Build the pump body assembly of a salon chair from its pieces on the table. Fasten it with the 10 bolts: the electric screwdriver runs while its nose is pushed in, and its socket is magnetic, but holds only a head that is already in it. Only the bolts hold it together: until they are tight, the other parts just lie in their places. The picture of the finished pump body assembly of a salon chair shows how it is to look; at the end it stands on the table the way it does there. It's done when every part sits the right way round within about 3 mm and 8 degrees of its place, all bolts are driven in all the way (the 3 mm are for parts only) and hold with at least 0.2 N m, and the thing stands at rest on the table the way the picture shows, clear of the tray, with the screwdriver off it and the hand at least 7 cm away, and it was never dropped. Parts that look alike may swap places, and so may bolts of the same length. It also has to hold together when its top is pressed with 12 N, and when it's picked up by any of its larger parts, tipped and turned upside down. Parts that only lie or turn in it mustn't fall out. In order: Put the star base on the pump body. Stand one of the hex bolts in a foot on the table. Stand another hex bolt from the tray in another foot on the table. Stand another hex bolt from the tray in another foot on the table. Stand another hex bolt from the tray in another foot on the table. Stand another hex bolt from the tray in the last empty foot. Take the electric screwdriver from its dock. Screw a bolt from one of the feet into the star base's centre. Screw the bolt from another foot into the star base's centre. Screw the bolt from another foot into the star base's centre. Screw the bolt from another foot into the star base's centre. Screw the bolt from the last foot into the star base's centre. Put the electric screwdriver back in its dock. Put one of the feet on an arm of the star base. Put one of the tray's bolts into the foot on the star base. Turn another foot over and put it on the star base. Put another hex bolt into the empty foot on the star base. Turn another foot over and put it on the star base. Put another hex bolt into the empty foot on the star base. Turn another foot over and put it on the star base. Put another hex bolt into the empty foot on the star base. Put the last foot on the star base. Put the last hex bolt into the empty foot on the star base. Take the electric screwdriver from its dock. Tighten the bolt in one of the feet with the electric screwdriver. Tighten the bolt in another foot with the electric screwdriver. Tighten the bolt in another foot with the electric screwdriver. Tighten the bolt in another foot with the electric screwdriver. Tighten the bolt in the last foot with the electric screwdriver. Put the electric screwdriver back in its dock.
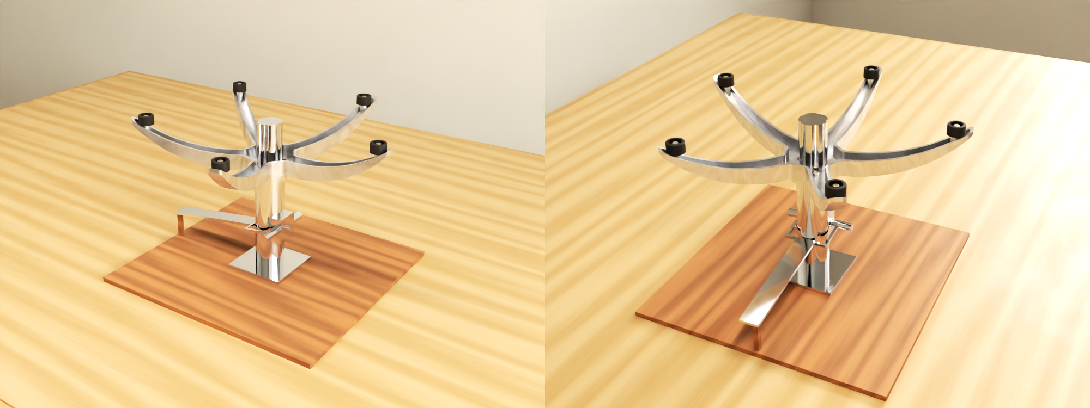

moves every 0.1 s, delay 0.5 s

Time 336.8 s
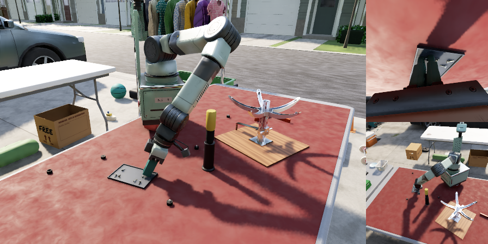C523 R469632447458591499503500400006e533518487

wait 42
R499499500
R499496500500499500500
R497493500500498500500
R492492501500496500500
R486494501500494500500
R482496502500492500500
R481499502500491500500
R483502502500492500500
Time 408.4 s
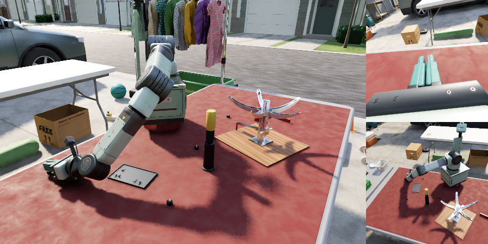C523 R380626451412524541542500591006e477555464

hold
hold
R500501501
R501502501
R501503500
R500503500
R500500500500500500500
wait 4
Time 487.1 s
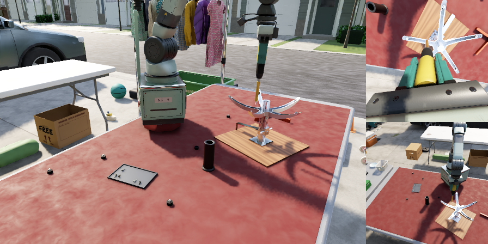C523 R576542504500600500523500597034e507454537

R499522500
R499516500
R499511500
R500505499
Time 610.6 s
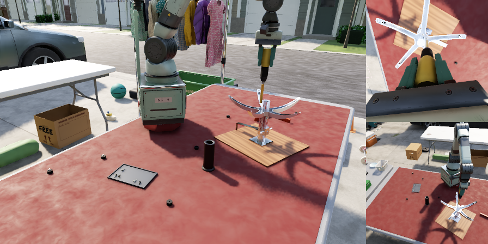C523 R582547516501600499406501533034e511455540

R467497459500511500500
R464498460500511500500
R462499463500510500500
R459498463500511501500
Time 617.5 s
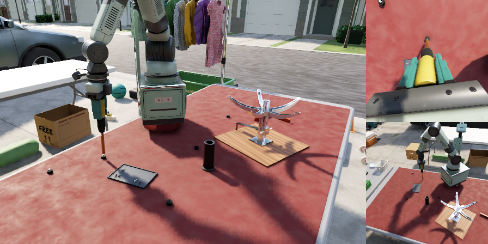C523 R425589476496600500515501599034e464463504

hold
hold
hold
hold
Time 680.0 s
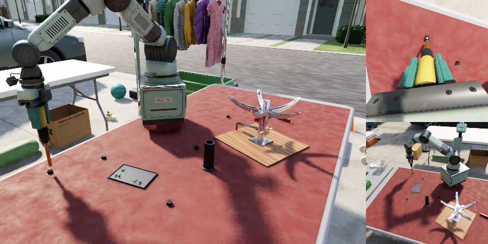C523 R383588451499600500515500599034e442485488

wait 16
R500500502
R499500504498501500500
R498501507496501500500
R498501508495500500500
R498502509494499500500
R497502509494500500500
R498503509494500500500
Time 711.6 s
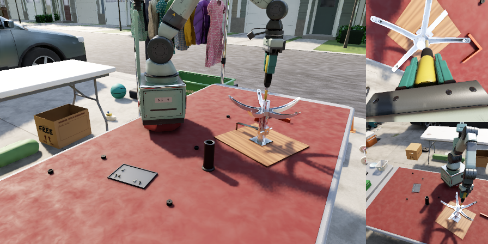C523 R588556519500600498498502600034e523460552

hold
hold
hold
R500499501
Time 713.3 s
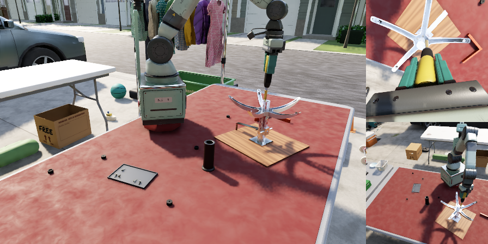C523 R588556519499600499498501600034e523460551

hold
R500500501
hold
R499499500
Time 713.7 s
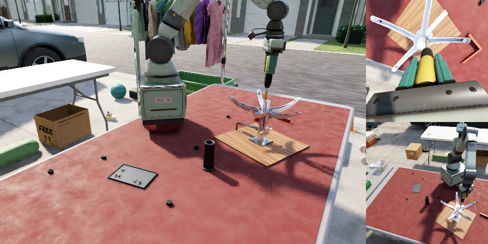C523 R588556519499600499498501600034e523460551

hold
hold
hold
hold
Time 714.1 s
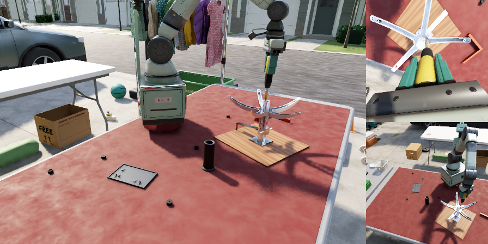C523 R589557519499600498498502600034e524461552

Re495498485
R500500500
R499501499
R500502500
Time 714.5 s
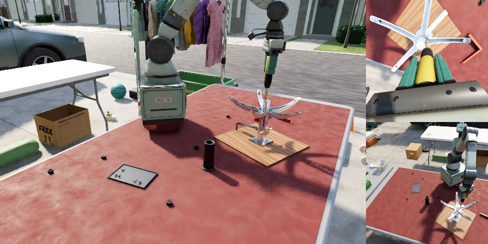C523 R588557519499600499498501600034e523460552

R500502500
R500502500
R499503500
R500499500
hold
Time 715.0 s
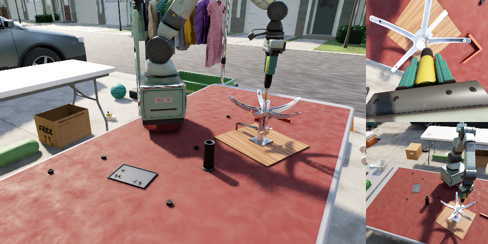C523 R588557519499600499498501600034e522460548

hold
hold
hold
hold
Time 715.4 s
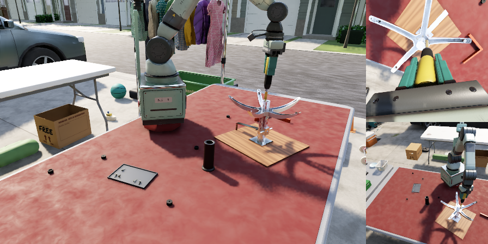C523 R588558519499600499498501600034e523460548

hold
R500501500
R500504500
R500506500
hold
R499504500
R499504500
hold
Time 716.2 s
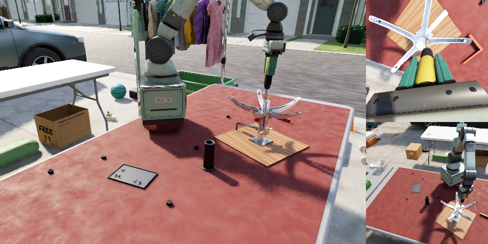C523 R588558519499600499498501600034e523460548

R500505500
hold
hold
hold
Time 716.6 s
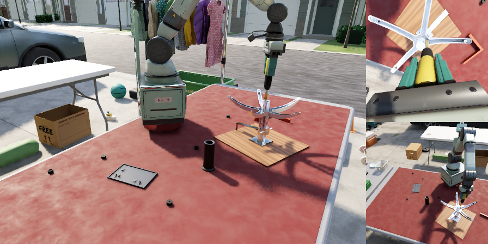C523 R588558519499600499498501600034e523460548

R499505500
hold
hold
R500505500
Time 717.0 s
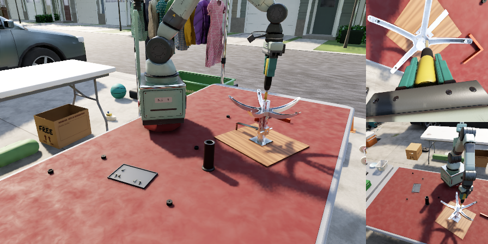C523 R588559519500600499498501600034e523460547

hold
hold
hold
hold
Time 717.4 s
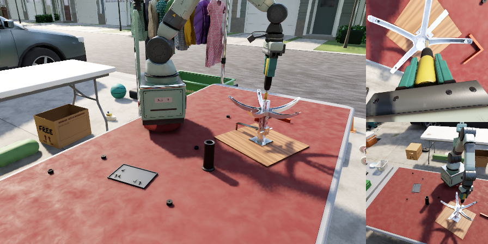C523 R588559519500600499498501600034e523460547

hold
R499505500
hold
hold
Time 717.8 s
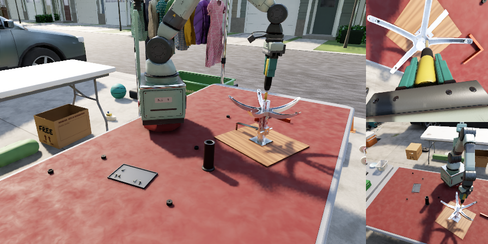C523 R589559519499600499498501600034e523461547

R499505500
hold
R499506500
hold
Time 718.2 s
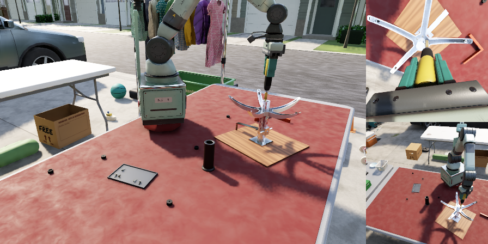C523 R588559519499600499498501600034e523461547

hold
hold
hold
hold
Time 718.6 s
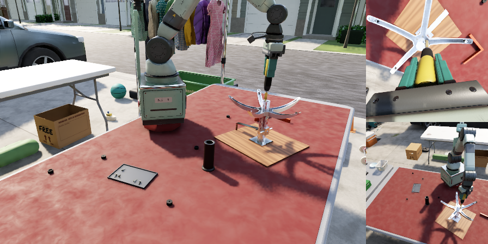C523 R588560519500600499498501600034e523461547

hold
hold
hold
R499505500
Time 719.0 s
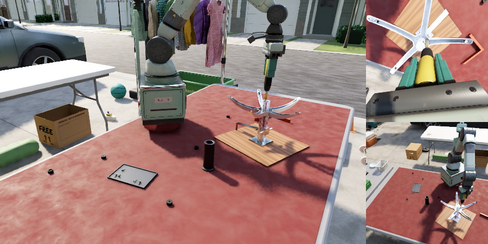C523 R588560519499600499498501600034e523461547

hold
R499506500
hold
hold
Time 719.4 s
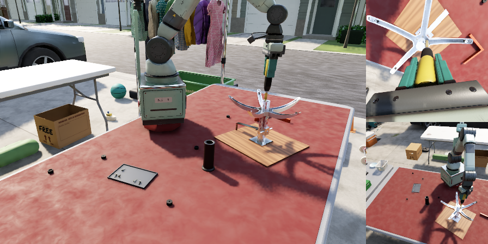C523 R589560519499600499498501600034e524461547

hold
hold
hold
hold
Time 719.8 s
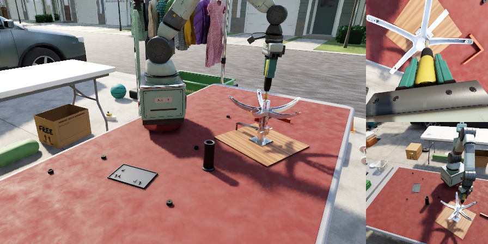C523 R588560519500600499497501600034e523461547

hold
Re499501492
hold
R499505500
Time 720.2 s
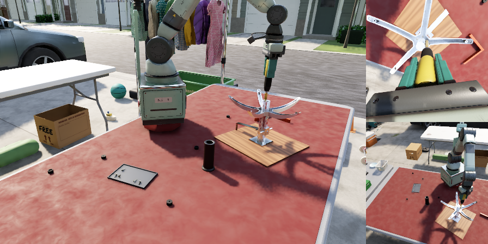C523 R588560519499600499498501600034e524461547

hold
hold
hold
hold
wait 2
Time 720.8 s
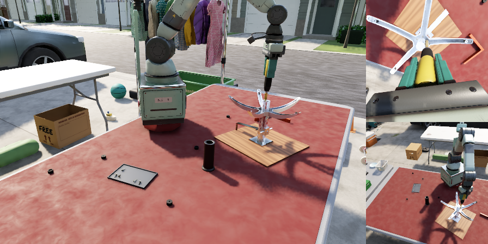C523 R588560519499600499498501600034e523461545

hold
hold
hold
hold
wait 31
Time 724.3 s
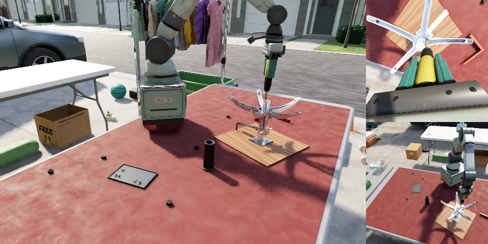C523 R588560519499600499498501600034e523461545

hold
hold
hold
hold
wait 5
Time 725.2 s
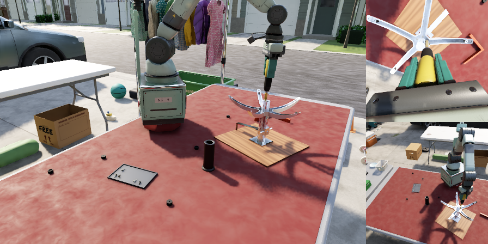C523 R588560519499600499498501600034e523461545

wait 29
R499504501
R499502501
R499497501
R500493501
R500487501
R500477501
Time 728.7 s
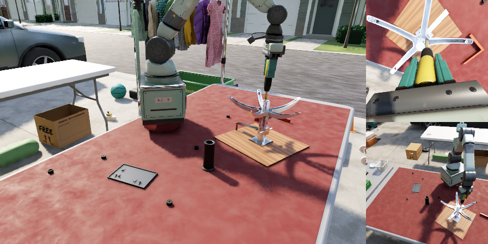C523 R588560519499600499498501600034e523461545

R499472501
R499470501
R496472498
R490477491500499500500
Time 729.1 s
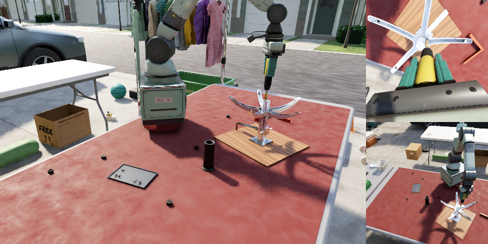C523 R588558520499600498498502600034e522460546

R482483483500498500500
R474488475500498500500
R467493469500498500500
R463497465501498500500
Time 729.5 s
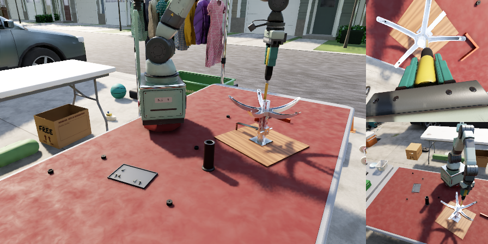C523 R588547520499600498498502600034e518458547

R460499464501497501500
R458499463500497501500
R459501464500497500500
R459503464500497500500
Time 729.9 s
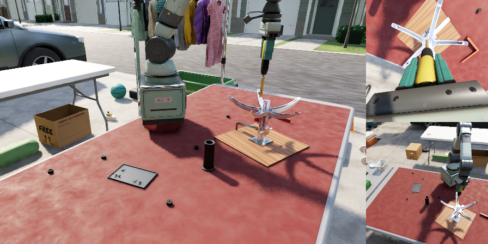C523 R580541512499600499496501600034e512455545

R459506464500497500500
R460509463500497500500
R460512463500497500500
R460515465500497500500
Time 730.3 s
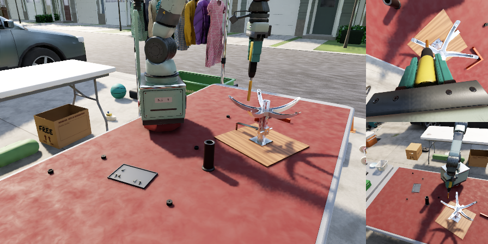C523 R563541497499600499492501600034e504452542

R461518467500497500500
R463522467500497500500
R468524471499497500500
R473527476499497500500
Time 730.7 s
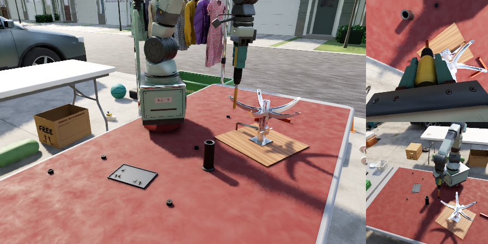C523 R547544481499600500487500599034e499451539

R481528483
R489530490500499500500
R494531494
R499529498
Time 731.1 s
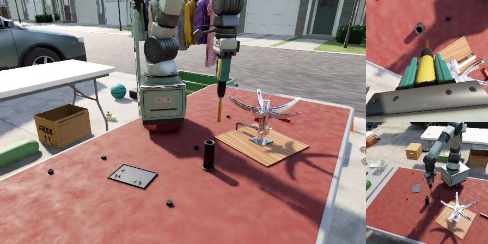C523 R531553467499600500483500598034e499453532

R500528499
R501528500
R501526500
R501526501
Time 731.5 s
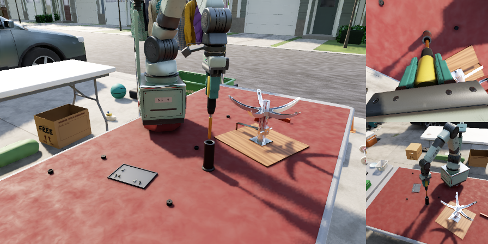C523 R524565461500600500480500598034e502457523

R499523500
R499520500
R499516500
R499510500
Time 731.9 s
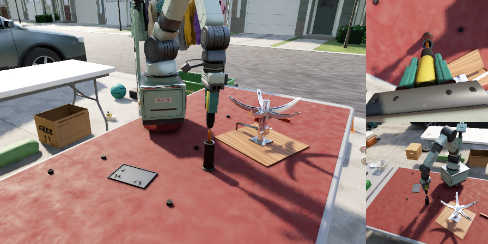C523 R524577460500600500480500598034e506461517

R500505500
hold
R500500501
hold
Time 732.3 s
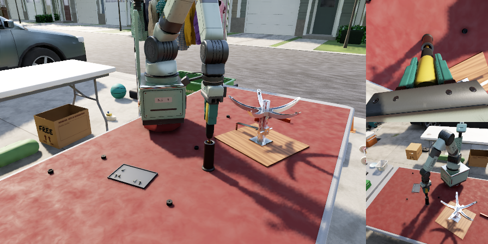C523 R524587460500600500480500598034e509465511

hold
hold
hold
hold
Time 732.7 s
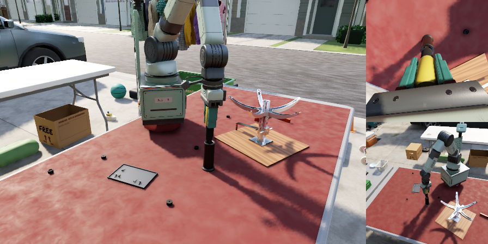C523 R524589460500600499480500598034e510467509

hold
R500500500
R500502500
R500504500
R501504500
R501504500
R501504500
R500504500
R500504500
R499505500
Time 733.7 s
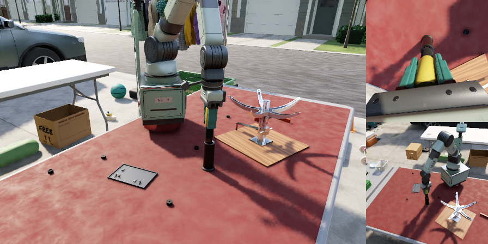C523 R524591460500600500480500598034e510467509

R499505500
R500499500500500500500
R499499500
hold
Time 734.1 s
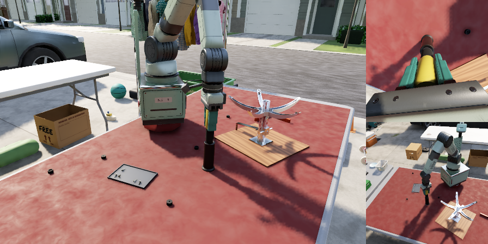C523 R524593460500600500480500598034e511468508

hold
hold
hold
hold
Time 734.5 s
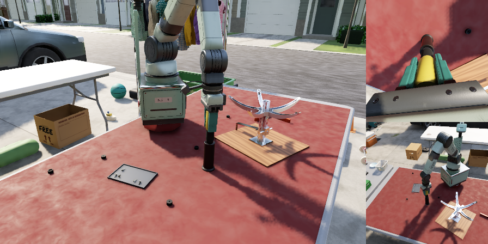C523 R524593460501600500480501598034e511469507

R499500500500500501526
hold
hold
hold
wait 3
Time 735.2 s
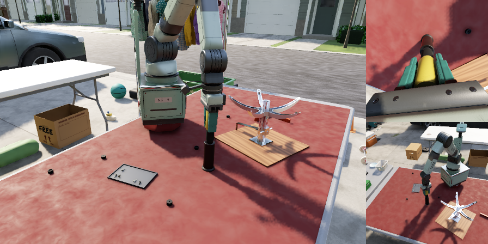C523 R524593460501600500480501598044e511469507

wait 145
R500495500
R499487500
R499478500
R500472500
R500469501
R499468501500501501476
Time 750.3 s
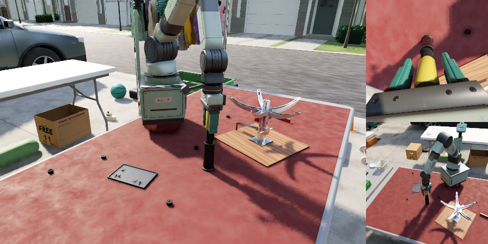C523 R524593460500600500480500598060e511469507

R497470505500503501500
R496471511499506502500
R493477519499510503500
R491486528499512503500
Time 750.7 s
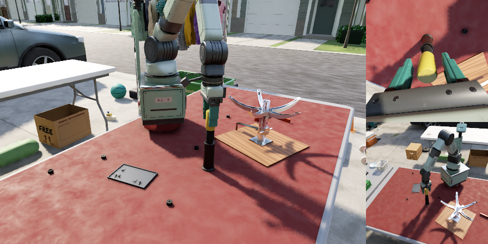C523 R524585461500600499480501598060e508465512

R490499534499513503500
R491511537499513502500
R493524534499512500500
R495534530500509499500
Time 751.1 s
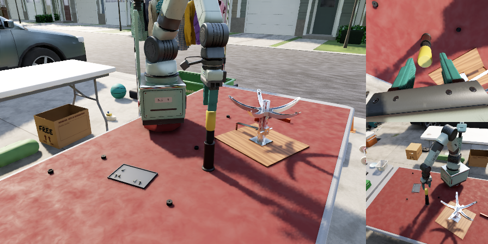C523 R523573463499600499485501599044e504459521

R497544528501507499500
R498548523501506499500
R497549519500505498500
R496549518500504498500
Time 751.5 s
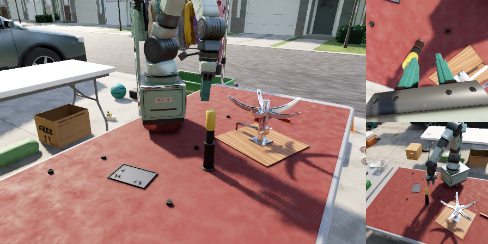C523 R519571476495600497503503600036e501454530

R497549517501504498500
R499549515501504498500
R501544512501503498500
R501542511
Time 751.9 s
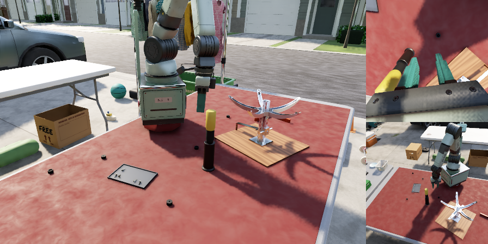C523 R517588487496600498514502599036e507458525

R501535507500501499500
R500527503
R500517500
R500511500
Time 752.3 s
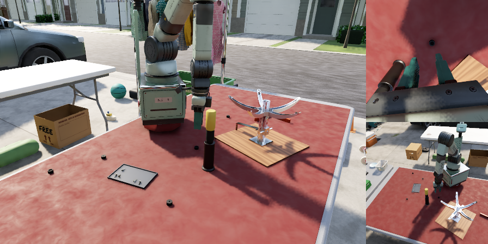C523 R516608494499600499520501598036e512469507

R499507500
hold
hold
hold
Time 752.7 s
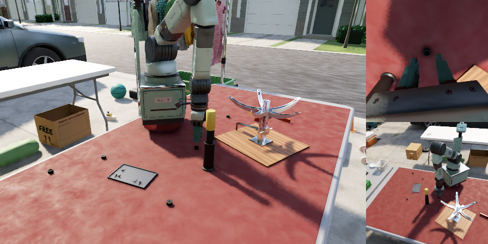C523 R516623497500600500522500598036e514483492

hold
hold
hold
hold
